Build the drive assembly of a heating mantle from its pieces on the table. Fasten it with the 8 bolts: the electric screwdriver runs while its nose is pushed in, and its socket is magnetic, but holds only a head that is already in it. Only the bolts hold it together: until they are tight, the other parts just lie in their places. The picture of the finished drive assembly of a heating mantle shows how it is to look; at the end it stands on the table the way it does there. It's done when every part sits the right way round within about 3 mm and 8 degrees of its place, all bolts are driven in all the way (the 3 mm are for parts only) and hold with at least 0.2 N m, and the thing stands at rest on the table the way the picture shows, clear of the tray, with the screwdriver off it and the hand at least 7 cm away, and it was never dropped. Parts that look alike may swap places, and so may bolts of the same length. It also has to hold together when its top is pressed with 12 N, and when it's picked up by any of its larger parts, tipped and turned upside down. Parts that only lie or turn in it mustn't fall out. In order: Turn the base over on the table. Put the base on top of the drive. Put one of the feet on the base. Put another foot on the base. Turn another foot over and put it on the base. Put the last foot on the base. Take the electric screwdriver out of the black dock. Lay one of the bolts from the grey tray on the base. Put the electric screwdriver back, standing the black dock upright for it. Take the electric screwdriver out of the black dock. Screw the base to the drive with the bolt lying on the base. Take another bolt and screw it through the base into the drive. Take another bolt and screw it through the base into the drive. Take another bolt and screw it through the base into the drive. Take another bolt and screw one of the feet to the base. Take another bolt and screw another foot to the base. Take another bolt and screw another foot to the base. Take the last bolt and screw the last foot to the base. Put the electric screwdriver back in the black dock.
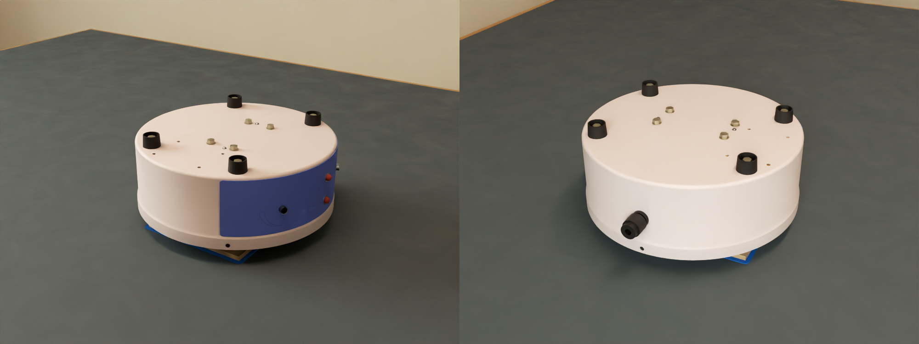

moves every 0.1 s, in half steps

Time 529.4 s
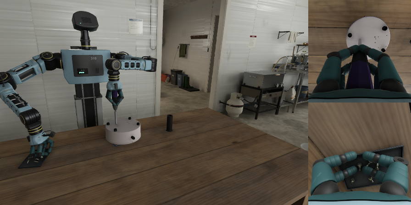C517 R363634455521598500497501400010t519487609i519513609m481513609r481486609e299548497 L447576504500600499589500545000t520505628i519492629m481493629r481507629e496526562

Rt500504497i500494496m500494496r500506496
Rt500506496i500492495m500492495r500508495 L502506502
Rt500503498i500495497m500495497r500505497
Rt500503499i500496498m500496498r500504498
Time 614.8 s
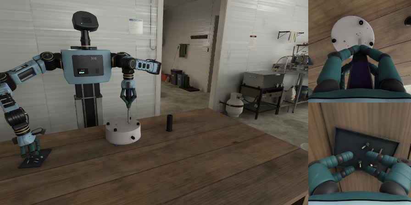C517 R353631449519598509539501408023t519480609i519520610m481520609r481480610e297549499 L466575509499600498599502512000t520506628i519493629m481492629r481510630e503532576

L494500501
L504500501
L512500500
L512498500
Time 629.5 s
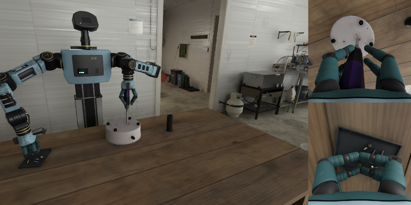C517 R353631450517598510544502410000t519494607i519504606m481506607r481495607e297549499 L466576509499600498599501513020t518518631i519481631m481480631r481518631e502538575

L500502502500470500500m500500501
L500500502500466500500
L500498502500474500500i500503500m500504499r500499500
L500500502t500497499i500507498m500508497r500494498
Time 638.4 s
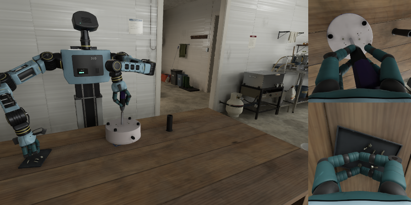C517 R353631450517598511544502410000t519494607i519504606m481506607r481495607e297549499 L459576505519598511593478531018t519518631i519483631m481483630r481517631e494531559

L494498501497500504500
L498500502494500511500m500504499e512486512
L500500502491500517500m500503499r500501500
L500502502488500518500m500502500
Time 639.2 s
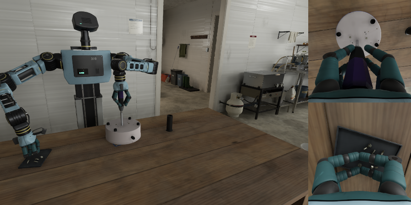C517 R353631450517598511544502410000t519494607i519504606m481506607r481495607e297549499 L457577504503600500595497532021t519518631i519481632m481486630r481518631e498530565

L499498504494500509500i500501500m500497501
Lm500496501
L500498502i500502500m500496501
Li500502499
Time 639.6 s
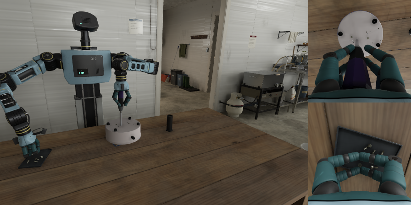C517 R353631450517598510544502410000t519494607i519504606m481506607r481495607e297549499 L457577504500600499595500532020t519518631i519481632m481484631r481518631e499531567

Li500503499m500496501
hold
Lm500497500
hold
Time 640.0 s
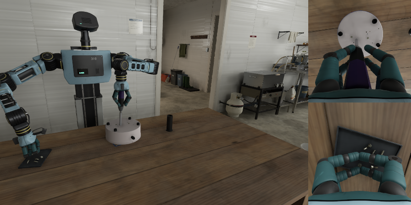C517 R353631450517598510544502410000t519494607i519504606m481506607r481495607e297549499 L457577504500600499595500532019t519518631i519483631m481482631r481518631e499531567

Lm500498500
hold
hold
Lm500501500
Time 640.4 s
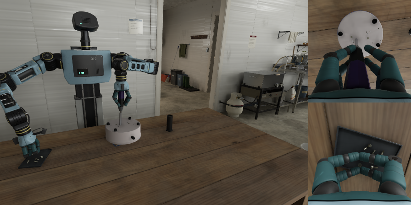C517 R353631450517598510544502410000t519494607i519504606m481506607r481495607e297549499 L457577504500600499595500532018t519518631i519484631m481481631r481518631e499531567

hold
hold
Li500499500
Lm500501500
hold
Lm500502500
Li500498500
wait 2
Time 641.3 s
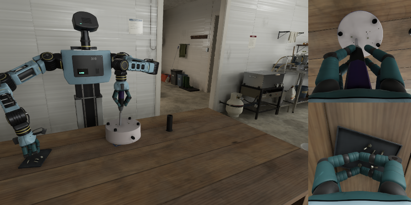C517 R353631450517598510544502410000t519494607i519504606m481506607r481495607e297549499 L457577504500600499595500532019t519518631i519483631m481482631r481518631e499531567

hold
Lm500501500
hold
hold
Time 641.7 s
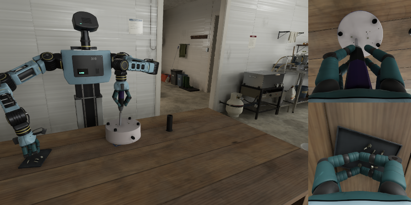C517 R353631450517598510544502410000t519494607i519504606m481506607r481495607e297549499 L457577504500600499595500532019t519518631i519482631m481483631r481518631e499531567

hold
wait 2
Li500499501
L500502502m500501499
L498504502
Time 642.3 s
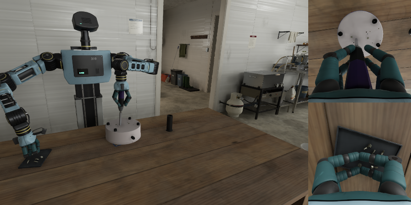C517 R353631450517598510544502410000t519494607i519504606m481506607r481495607e297549499 L457577504500600499595500532019t519518631i519482631m481483631r481518631e499531567

L496506499m500500499
L493506497
L491506494
L491506494
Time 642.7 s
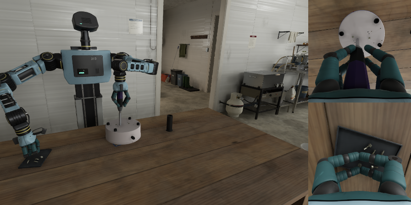C517 R353631450517598510544502410000t519494607i519504606m481506607r481495607e297549499 L456577503500600499595500532019t519518631i519483631m481483630r481518631e498531566

L493506495m500499501
hold
L498504500
Lm500498501
hold
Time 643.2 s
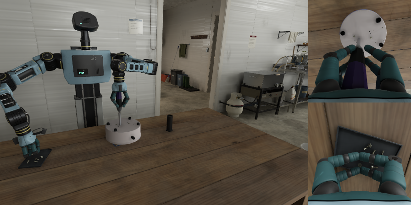C517 R353631450517598510544502410000t519494607i519504606m481506607r481495607e297549499 L455578502500600499595500532019t519518631i519483631m481484631r481518631e498532565

hold
Lm500497501
hold
hold
hold
hold
Li500498500m500497501
hold
hold
Lm500498501
hold
hold
hold
Li500499501m500500501
Lm500501500
hold
hold
Lm500501499
hold
Lm500501499
Li500501500m500502499
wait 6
L504498503m500502500
Lt500499500i500502500r500499500
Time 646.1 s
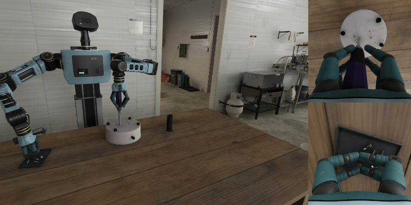C517 R353631450517598510544502410000t519494607i519504606m481506607r481495607e297549499 L455578502500600499595500532019t519518631i519482631m481482631r481518631e498532565

L504498503t500495498i500508497m500507498r500493498
Lt500489496i500516494m500515494r500485495
L502498502t500485494i500523490m500522490r500479491
Lt500492497i500515494m500515494r500487495
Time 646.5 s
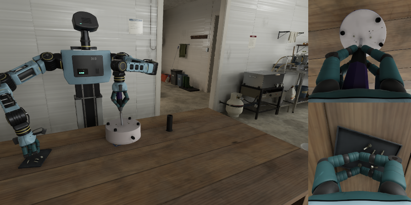C517 R353631450517598511544502410000t519494607i519504606m481506607r481495607e297549499 L455578502500600499595500532005t519510629i519489630m481488629r481510629e498532565

Lt500488495i500521489m500520490r500481490
Lt500488494i500522488m500522489r500479489
Li500522488
Lt499488495i500522488r500479489
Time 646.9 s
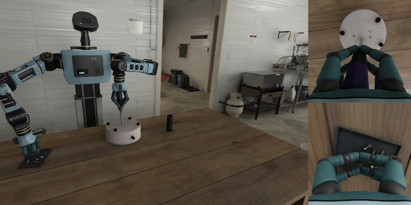C517 R353631450517598511544502410000t519494607i519504606m481506607r481495607e297549499 L455578502500600499595500532001t519508628i519491629m481491629r481509629e498532565

Lm500521489
Li500522488
Lr500478488
Lt499488494i500523487m500522488
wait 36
R507494505 L502490502
R518486512 L502478502
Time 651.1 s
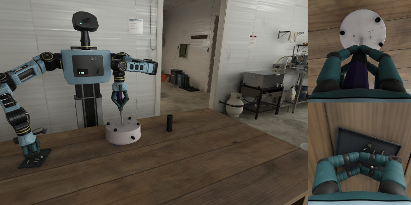C517 R354631450517598510544502410000t519494607i519504606m481506607r481495607e297549499 L455577502500600499595500532000t519507628i519491629m481491629r481509629e498531565

R539472522500498500500 L507464505500498502500
R561456532500496500500 L514456513500496502500
R578444540500494500500 L530456526497494504500
R588438542498494500500 L546460537497490506500
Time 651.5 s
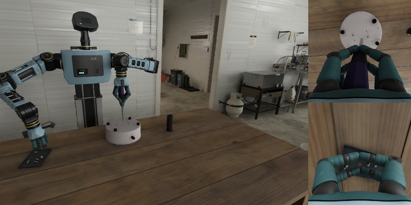C517 R365623455517598511546502411000t519494607i519504606m481506607r481495607e298549497 L458570504499600498594502535000t519507628i519491629m481491629r481509629e499529567

R593436545500494500500 L556466546497488507500
R599436546500494500500 L560468548498488508500
R603440549500494500500 L558470548499488506500
R605448549500492498500 L554470545499488506500
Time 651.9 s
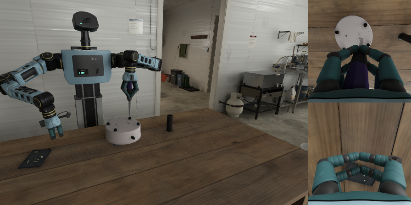C517 R382612463516598511549501413000t519494607i519504606m481506607r481495607e305549494 L469565512495600496591507542000t519507628i519491629m481491629r481509629e505528579

R607456549500492498500 L543474539499490504500
R608464552500492498500 L531480530499492504500
R608470552500492500500 L519486520
R609474548500492500500
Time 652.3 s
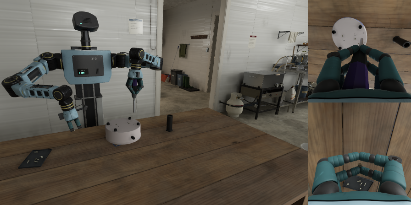C517 R402606472516598512553501416000t519494607i519504606m481506607r481495607e319551489 L474562517493600495589509546000t519507628i519491629m481491629r481509629e507527587

R605478549500492500500
R604482551500494498500
R602486550500494498500
R602492550500492498500
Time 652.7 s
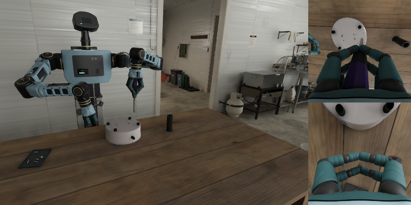C517 R421603480515598513557502418000t519494607i519504606m481506607r481495607e336552488 L474562517493600495589509546000t519507628i519491629m481491629r481509629e507526587

R597496547
R590500548498494498500
R578508548498496498500
R570514546498496498500
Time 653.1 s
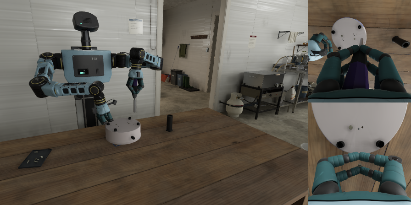C517 R437604489515598513560502420000t519494607i519504606m481506607r481495607e353551491 L475562517493600495589509546000t519507628i519491629m481491629r481509629e507526587

R552520539
R530522526
R509520514
R499518506
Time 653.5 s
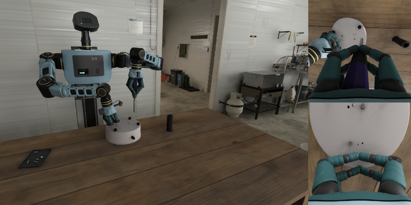C517 R443607493515598513561502420000t519494607i519504606m481506607r481495607e360552494 L475562517493600495589509546000t519507628i519491629m481491629r481509629e507526587

R497518504
R498520502
R500516502t500504496i500493494m500492493r500508493
Rt500500499i500500498m500498497r500502497
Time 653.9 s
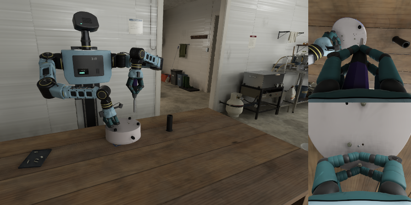C517 R443611493515598513561501420000t519494607i519504606m481506607r481495607e360553494 L475562517493600495589509546000t519507628i519491629m481491629r481509629e507526587

Rt500494501i500507502m500505501r500494501
Rt500493502i500509503m500508502r500491502
Rt500494502i500508503m500509503r500491503
Rm500505502
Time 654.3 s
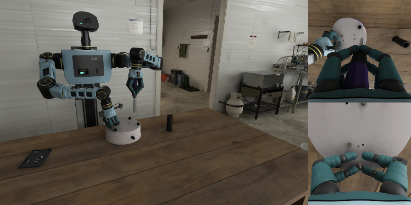C517 R443611493515598513561501420010t519487609i519512608m481513609r481487609e360554495 L474562517493600495589509546000t519507628i519491629m481491629r481509629e507526587

Rr500498501
hold
R490498498e497504504
R482496490
R471494482
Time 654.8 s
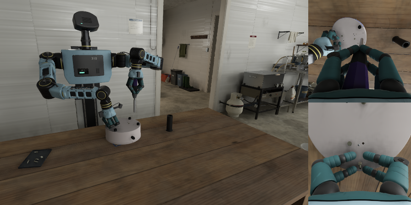C517 R442611493515598513561501420012t519486609i519514609m481514609r481486609e359554495 L475562517493600495589509546000t519507628i519491629m481491629r481509629e507526587

R466496477
R466498477
R473504482
R482506488
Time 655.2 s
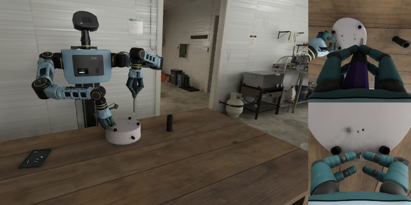C517 R437611489516598513561501420012t519486609i519514609m481514609r481486609e354554493 L474562517493600495589509546000t519507628i519491629m481491629r481509629e507526587

hold
R494502499
hold
hold
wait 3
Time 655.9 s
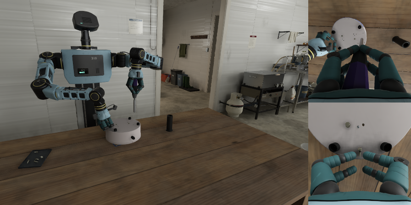C517 R436612488515598513561501420012t519486609i519514609m481514609r481486609e353554493 L474562517493600495589509546000t519507628i519491629m481491629r481509629e507526587

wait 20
R498500502t500501500i500499500m500499500r500501500
R498504502
R498508502
R498510502
R498508502
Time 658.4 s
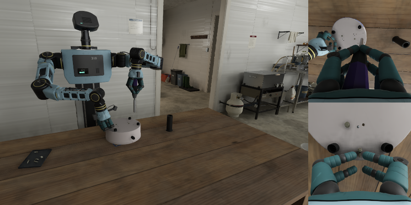C517 R436613488515598513561501420010t519487609i519513609m481513609r481487609e353555493 L474562517493600495589509546000t519507628i519491629m481491629r481509629e507526587

hold
hold
Ri500500501
Rt500504501i500496501m500495500r500505500
R498500500500502500500
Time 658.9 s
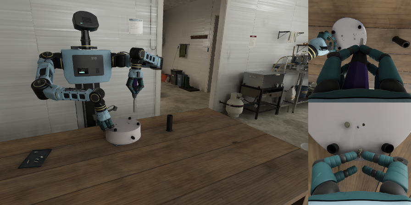C517 R436613488516598513561501420008t519488608i519512608m481512609r481488609e353555493 L474562517493600495589509546000t519507628i519491629m481491629r481509629e507526587

Rt500504501i500496501m500495500r500505500
Rt500505501i500496501m500495500r500505500
R496500501500500500500t500505500i500495500m500495500r500505500
Rt500501500i500499500m500498499r500502499
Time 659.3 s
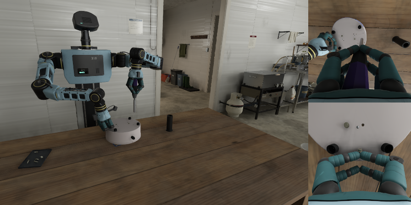C517 R436613488516598513560501420000t519494609i519507609m481507610r481493610e353555493 L474562517493600495589509546000t519507628i519491629m481491629r481509629e507526587

Rt500501498i500497497m500496496r500504496
Ri500497497m500496496r500504496
Rt500503499i500496498m500495497r500505497
Rt500502500
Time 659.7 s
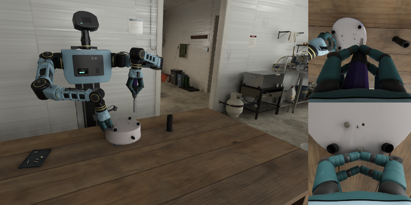C517 R436613488516598513560501420000t519495608i519506608m481506609r481494609e353555493 L474562517493600495589509546000t519507628i519491629m481491629r481509629e507526587

Re504476489
hold
hold
hold
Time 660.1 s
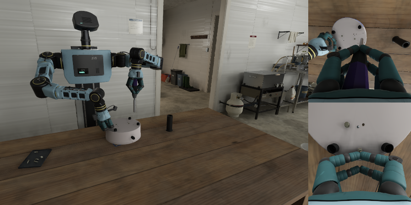C517 R436613488516598513560501420000t519495608i519506608m481506609r481494609e353552491 L474562517493600495589509546000t519507628i519491629m481491629r481509629e507526587

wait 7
R498500502
R498496502
R498490502
R498484500t500502499i500496498
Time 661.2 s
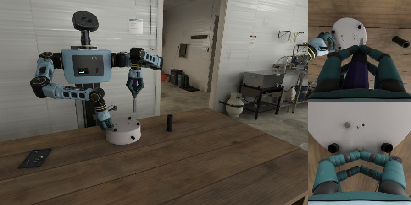C517 R436612488515598513560501420000t519495609i519506609m481506609r481494609e353552491 L475562517493600495589509546000t519507628i519491629m481491629r481509629e507526587

R498482500t500502498i500495497m500495496r500506496
R498486502t500503498m500494496
Ri500494496m500493496r500507496
Rt500504497m500493495r500507495
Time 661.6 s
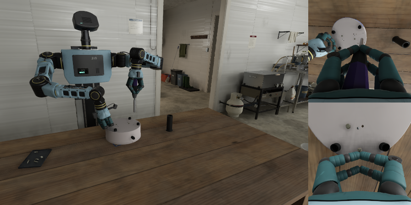C517 R436610488516598513560501420000t519495609i519506609m481506609r481494609e353551491 L474562517493600495589509546000t519507628i519491629m481491629r481509629e507526587

Ri500493495m500492495r500508495
Rm500492494r500509494
Rt500505496i500492494m500491493r500509493
R500492502505500493500 L494496501495500507500
R503482505514500480500t500506495i500491493m500490492r500510492 L490494498486498518500
R508476510525500468500i500490492 L488492498478498528500
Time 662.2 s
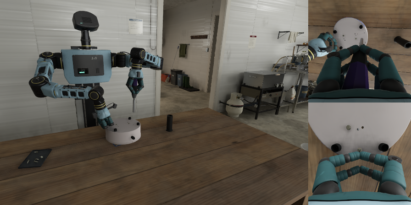C517 R437609488519597516560502420000t519495609i519505609m481505609r481495609e351551491 L474562517488599492588514545000t519507628i519491629m481491629r481509629e508526589

R515476517531500457500t500507495m500489491r500511491 L486490497473496533500
R519478520536500452500i500489491r500512490 L485490495470498537500
R520480520536500450500t500507494m500488490 L485492493468496539500
R520482520536500450500t500508494i500488490 L485496493468498539500
